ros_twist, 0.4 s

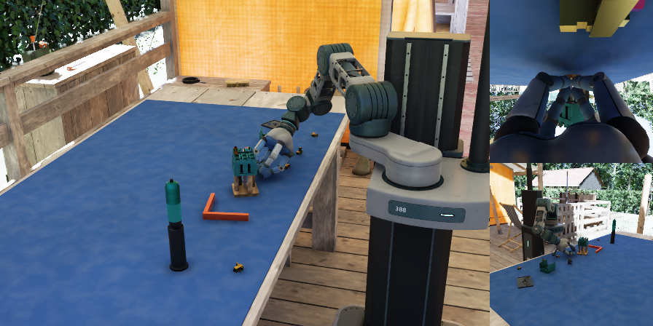R -136 -478 35, 77 -27 -57, 61 54 58, 8, tips 0 -13 158, 13 0 157, 0 13 158, -14 0 158. Base. Camera 1534 59 823, -86 -31 -40, -32 95 -3

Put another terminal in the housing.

twist: {linear: {x: -0.082, y: 0.034, z: 0.100}, angular: {x: 0.79, y: 0.39, z: -0.59}}
gripper: {position: 0.008}
thumb: {thumb_x: 0.000, thumb_y: 0.000, thumb_z: 0.000}
index: {index_x: 0.000, index_y: 0.000, index_z: 0.000}
middle: {middle_x: 0.000, middle_y: 0.000, middle_z: 0.000}
ring: {ring_x: 0.000, ring_y: 0.000, ring_z: 0.000}
cmd_vel: {linear: {x: 0.000, y: 0.000}, angular: {z: 0.000}}
